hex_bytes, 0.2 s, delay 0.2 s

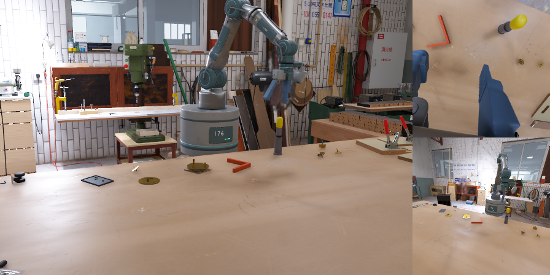R 375 229 1875, 0 100 0, 91 1 41, 90. Base. Camera 534, 0 22 98, 100 -1 0

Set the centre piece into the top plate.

7FF80098C800800800000800800800
